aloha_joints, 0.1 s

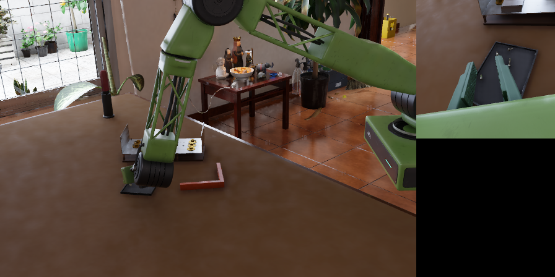R joints -17 58 105 -91 62 -19, 910 31 39, 39 -81 -44, -90 -44 0, 34. Torso joints 632. Base. Camera 608 1386 725, 5 -92 -39, -100 -4 -4
[-0.291, 1.021, 1.832, -1.588, 1.090, -0.323, 0.33, 0.632, 0.000, 0.000, 0.000]

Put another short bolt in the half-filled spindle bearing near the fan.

[-0.308, 1.049, 1.802, -1.589, 1.142, -0.317, 0.33, 0.632, 0.000, 0.000, 0.000]
